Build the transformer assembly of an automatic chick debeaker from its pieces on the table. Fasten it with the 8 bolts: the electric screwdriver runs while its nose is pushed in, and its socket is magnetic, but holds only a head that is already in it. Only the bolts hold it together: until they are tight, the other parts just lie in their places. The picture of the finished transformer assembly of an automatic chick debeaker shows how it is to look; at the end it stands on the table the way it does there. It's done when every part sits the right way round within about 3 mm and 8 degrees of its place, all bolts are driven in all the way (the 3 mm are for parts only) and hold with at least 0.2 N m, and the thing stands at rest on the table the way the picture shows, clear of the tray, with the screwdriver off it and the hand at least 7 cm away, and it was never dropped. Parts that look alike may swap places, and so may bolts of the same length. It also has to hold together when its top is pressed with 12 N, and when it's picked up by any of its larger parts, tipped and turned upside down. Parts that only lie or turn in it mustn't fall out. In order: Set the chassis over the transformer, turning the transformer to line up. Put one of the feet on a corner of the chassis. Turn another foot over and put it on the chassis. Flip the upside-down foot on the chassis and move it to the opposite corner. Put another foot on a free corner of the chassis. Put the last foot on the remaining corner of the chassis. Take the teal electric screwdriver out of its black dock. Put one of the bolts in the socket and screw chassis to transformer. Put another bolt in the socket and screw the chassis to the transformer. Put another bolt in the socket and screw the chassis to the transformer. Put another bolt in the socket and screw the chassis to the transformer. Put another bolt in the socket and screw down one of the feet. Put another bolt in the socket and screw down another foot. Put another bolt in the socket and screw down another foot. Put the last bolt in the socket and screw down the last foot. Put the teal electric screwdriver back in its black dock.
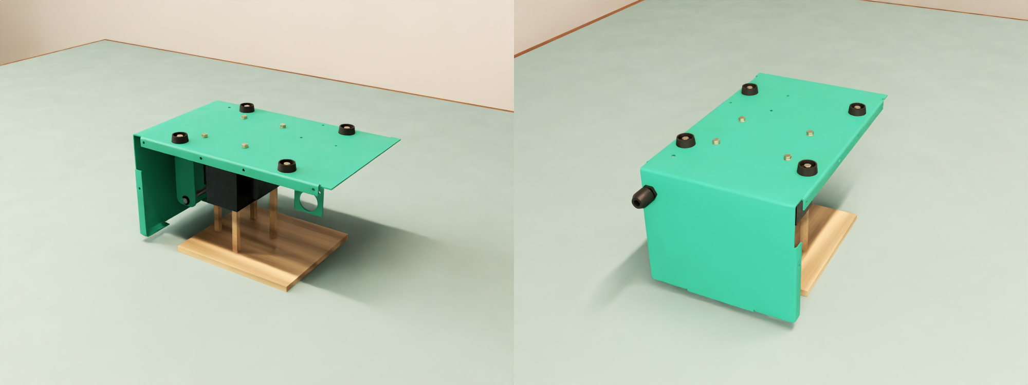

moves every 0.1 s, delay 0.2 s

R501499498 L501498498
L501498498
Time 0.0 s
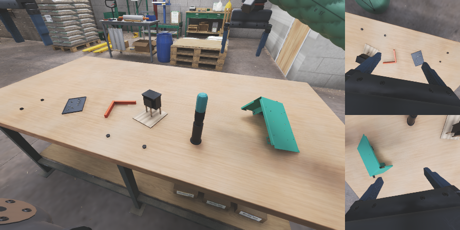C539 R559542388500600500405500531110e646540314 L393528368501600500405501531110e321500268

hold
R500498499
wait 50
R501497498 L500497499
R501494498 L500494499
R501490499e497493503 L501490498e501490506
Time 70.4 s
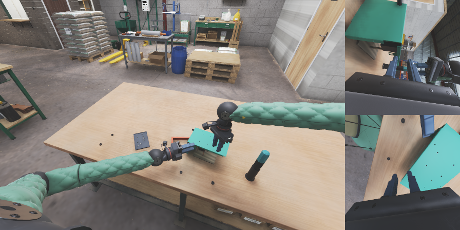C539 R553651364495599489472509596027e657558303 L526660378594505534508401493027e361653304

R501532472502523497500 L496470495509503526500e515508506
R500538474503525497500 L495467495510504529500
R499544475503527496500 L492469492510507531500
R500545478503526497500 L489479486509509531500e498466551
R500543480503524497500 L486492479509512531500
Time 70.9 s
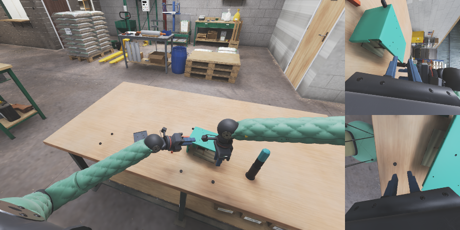C539 R552667351497600495512505599027e659567301 L523645376586539532547415477027e365653309

R500535484503518498500 L483509474508514531500
R499524490502511499500e497518500 L483524475505516530500e502475531
R500515495501506500500 L485535479503518529500
R500506498 L488542484502519529500
R500502499 L491545489501520529500
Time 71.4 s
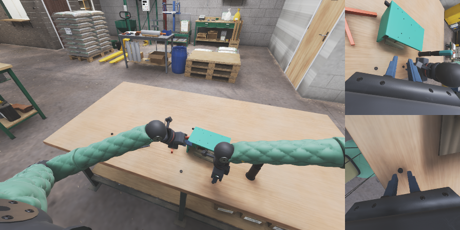C539 R552686343500600499544501590027e658579300 L515649366560577522575455452027e365638327

L493544491499521528500e529499527
L493543491497521527500
L493541491496520525500
L492538492496518521500
L493532493497514516500
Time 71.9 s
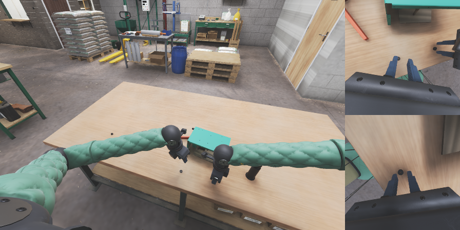C539 R552687343500600499545501589027e658579299 L510673360520598506565491425027e377636339

L496523495498508510500
L499514498499503505500
hold
hold
hold
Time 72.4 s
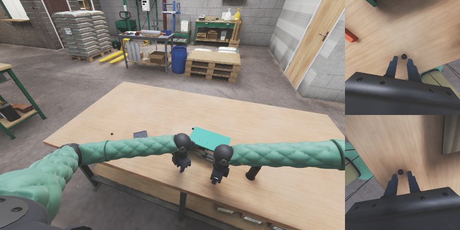C539 R552687343500600499545501589027e658579299 L508686358499600500552500414027e383637342

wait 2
L500500498
L500502497
L501505496
L501507496
L500508496
